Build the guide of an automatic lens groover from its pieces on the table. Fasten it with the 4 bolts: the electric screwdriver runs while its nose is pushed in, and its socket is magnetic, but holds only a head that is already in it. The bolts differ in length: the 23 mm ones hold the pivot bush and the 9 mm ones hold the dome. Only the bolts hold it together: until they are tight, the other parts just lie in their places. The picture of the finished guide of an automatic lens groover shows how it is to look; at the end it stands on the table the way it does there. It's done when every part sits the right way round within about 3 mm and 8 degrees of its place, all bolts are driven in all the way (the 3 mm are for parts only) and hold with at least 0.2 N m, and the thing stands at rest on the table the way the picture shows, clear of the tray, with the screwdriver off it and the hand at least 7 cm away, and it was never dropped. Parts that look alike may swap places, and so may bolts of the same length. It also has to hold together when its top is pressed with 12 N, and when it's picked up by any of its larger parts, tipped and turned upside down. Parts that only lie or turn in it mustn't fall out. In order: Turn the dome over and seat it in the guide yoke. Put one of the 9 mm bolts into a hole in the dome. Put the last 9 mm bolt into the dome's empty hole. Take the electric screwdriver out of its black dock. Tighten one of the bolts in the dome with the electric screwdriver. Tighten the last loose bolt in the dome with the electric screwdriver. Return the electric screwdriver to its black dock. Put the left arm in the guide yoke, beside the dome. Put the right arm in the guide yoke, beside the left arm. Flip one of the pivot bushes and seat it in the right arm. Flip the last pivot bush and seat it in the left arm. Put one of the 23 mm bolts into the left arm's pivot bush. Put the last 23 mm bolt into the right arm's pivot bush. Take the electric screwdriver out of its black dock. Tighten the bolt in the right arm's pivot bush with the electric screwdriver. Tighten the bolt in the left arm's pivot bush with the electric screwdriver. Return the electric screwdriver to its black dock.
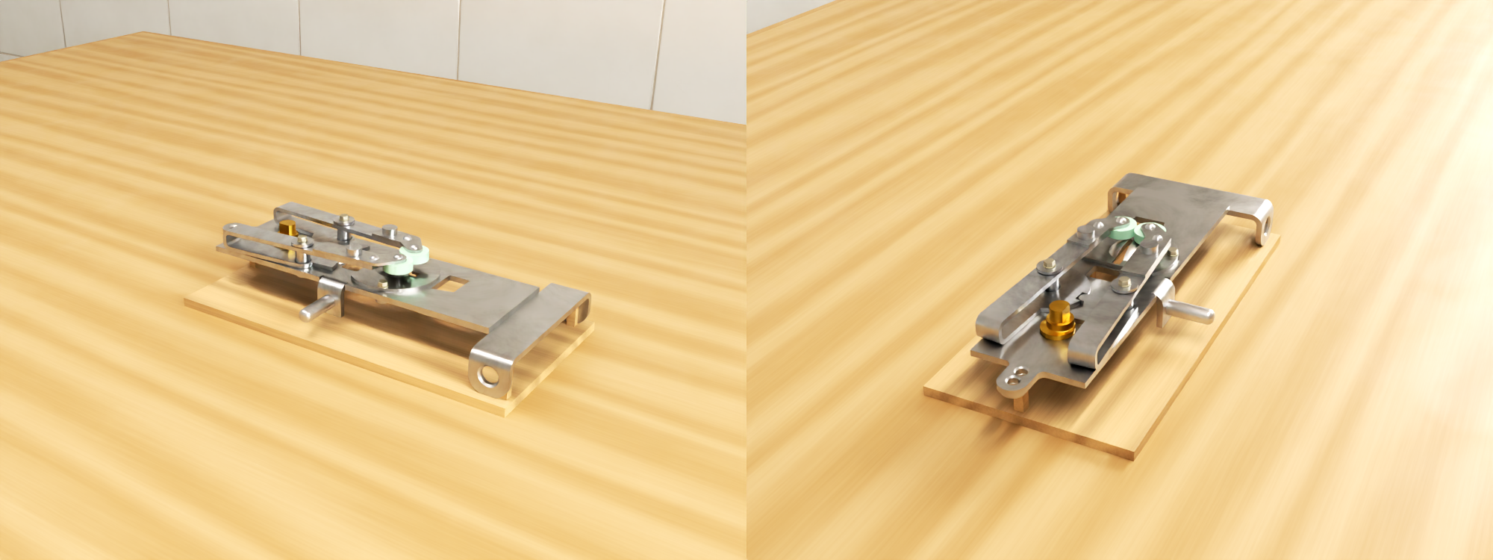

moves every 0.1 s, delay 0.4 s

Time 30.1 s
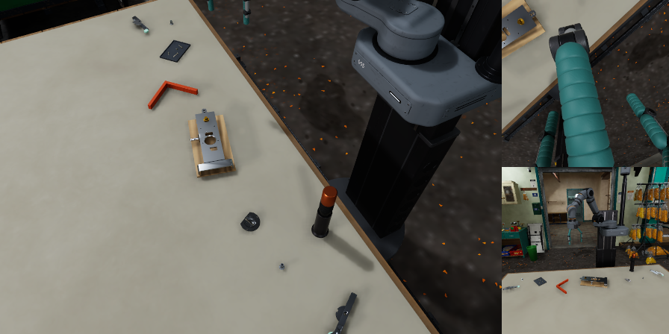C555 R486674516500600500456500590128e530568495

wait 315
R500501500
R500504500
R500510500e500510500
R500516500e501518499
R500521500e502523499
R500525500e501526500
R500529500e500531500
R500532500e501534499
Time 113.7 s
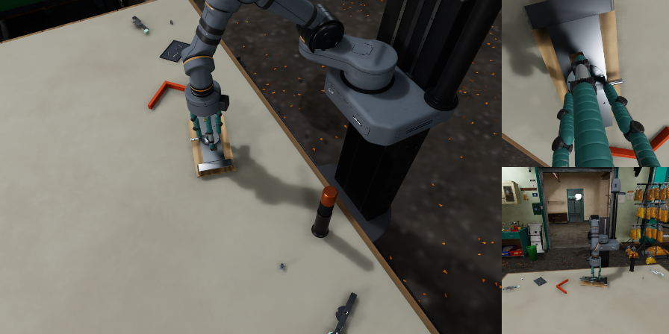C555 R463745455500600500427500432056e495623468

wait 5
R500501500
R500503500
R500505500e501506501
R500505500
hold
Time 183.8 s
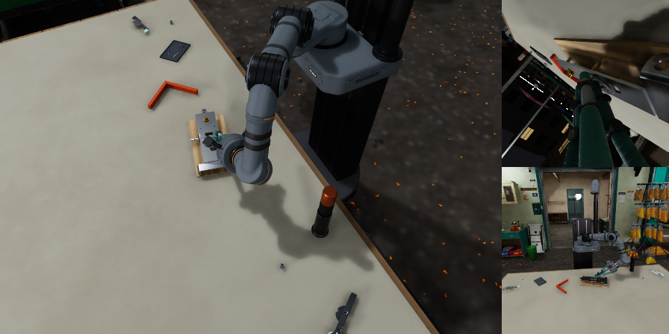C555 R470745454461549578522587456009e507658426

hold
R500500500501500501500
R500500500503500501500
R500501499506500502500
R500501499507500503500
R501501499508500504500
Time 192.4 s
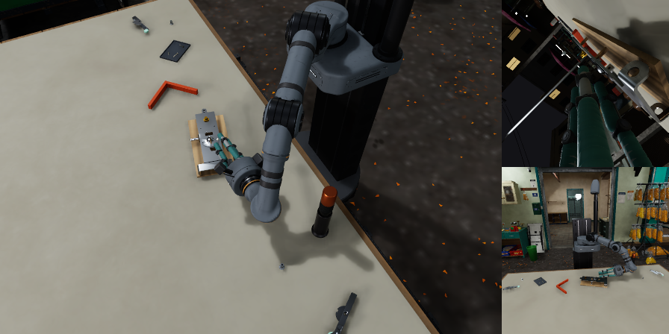C555 R474741446457516589508599486026e517686418

hold
hold
hold
hold
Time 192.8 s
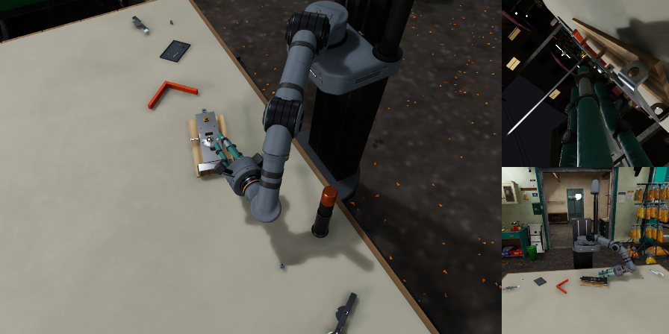C555 R474741446457516589508599486026e517686418

hold
hold
hold
hold
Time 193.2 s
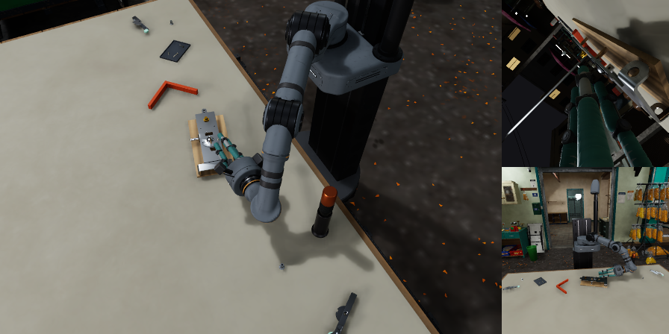C555 R474741446457516589508599486026e517686418

hold
hold
hold
hold
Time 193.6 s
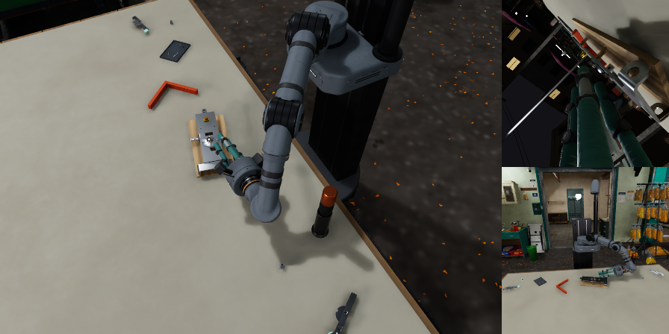C555 R474741446457516589508599486026e517686418

hold
hold
hold
hold
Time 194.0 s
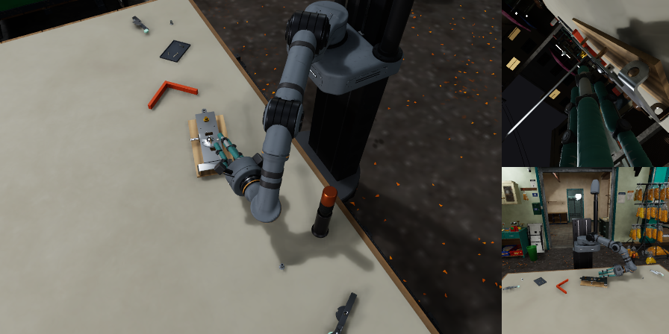C555 R474741446457516589508599486026e517686418

hold
hold
hold
hold
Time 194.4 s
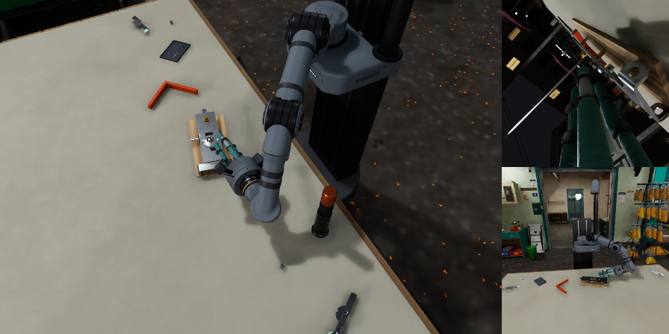C555 R474741446457516589508599486026e517686418

hold
hold
hold
hold
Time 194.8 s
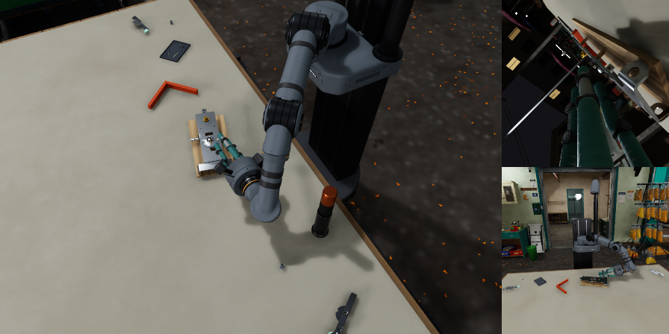C555 R474741446457516589508599486026e517686418

hold
hold
hold
hold
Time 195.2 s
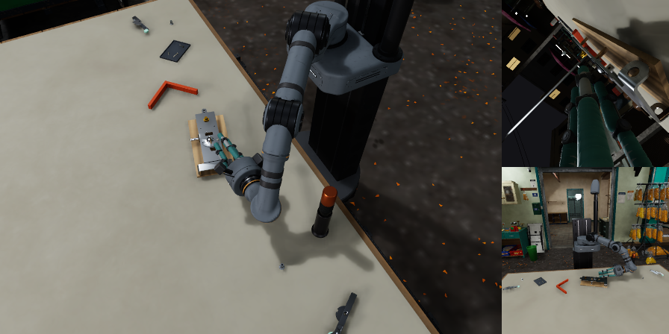C555 R474741446457516589508599486026e517686418

hold
hold
hold
hold
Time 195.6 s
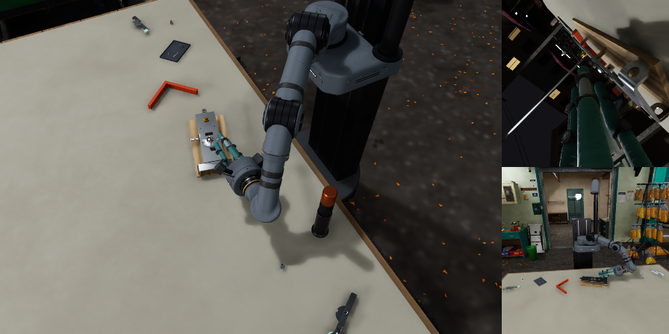C555 R474741446457516589508599486026e517686418

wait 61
R500496500
R500490500500500500505
R498485503498501503500
R495482506495504506504
R490485511491507510500
R486491516488511514504
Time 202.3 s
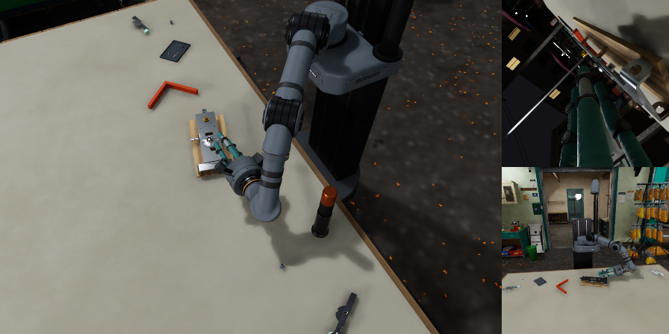C555 R474740446457516589508599486026e516685418

R484495519486513517500
R483496520486514519500
R484497520487515519500
R484498520489516519500
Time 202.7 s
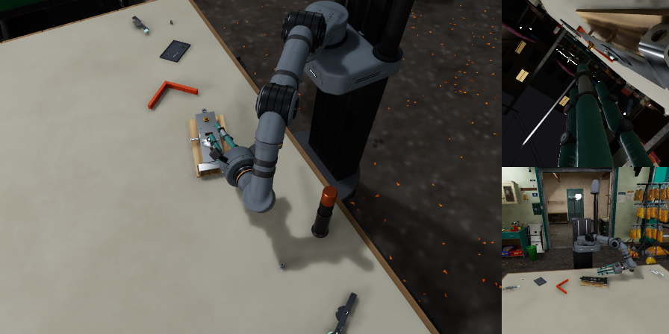C555 R471734448460520589498597478031e512675419

R483499520490516519500
R483500520490517519500
R484500519491517519500
R485501519492517519500
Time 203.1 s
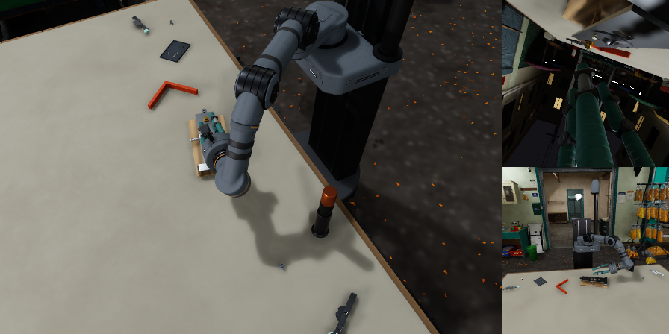C555 R463732458474530592462584461035e500667426

R486500519492517519500
R489498519492517520500e478489524
R490498519493517520500
R490500519493518519500
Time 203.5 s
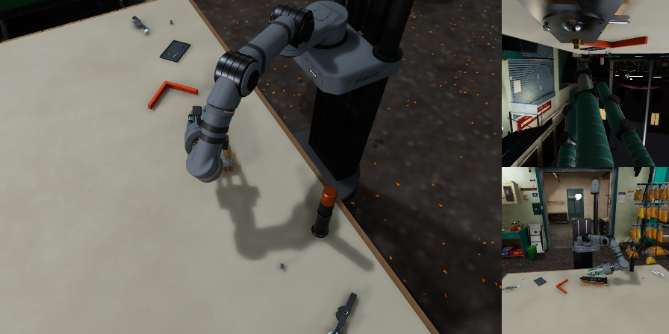C555 R456732466488538592430563465035e489663433

R490501518493519519500
R490501517494519519500
R490502519495519518500
R490503519496520518500
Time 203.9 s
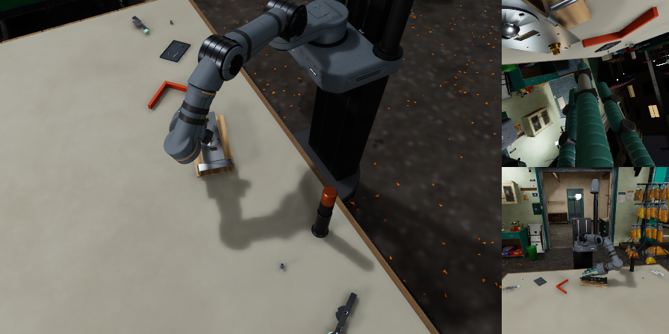C555 R452732474497545589410538478035e479659443

R490504519497521518500
R491505518497521517500
R491505518498521517500
R491505518498521517500
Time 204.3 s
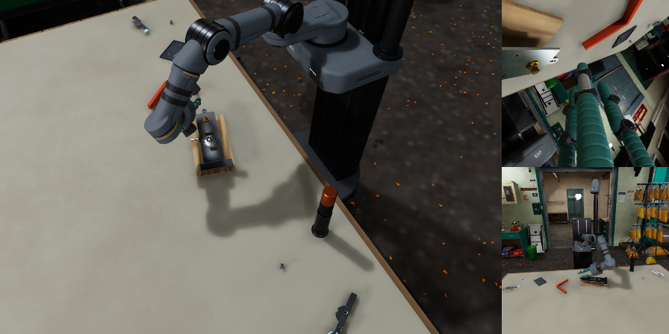C555 R447733483510555583401507508035e471655453

R491505517498520517500
R491505517499520518500
R492505517499521518500
R493505517499521517500
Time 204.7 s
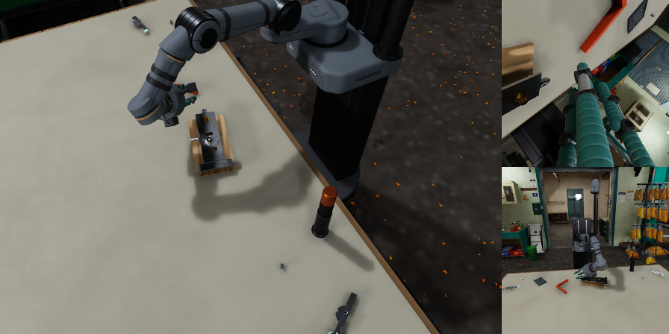C555 R442735491521561576410482539035e464654463

R493505516499522516500
R493505516499522516500
R493505516500522515500
R493504516500523514500
